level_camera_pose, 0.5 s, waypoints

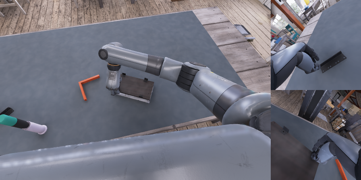R -99 626 322, 1 100 3, -20 3 -98, 7, tips 17 35 123, 25 58 124, 6 58 124, -14 43 56. L -763 627 151, 0 100 0, 82 0 -57, 10, tips 16 -33 124, 25 -60 124, 6 -60 124, -13 -40 66. Base. Camera 689, 0 89 46, 100 0 0
R475656330501600503480503402007t500500500i500500500m500500500r500500500 L309657288500600500582500443010t500500500i500500500m500500500r500500500 B500500500

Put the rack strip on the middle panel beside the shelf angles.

R470647330501600503480503402010t500499501i500501500m500502500r500498509 Li500501500m500501500
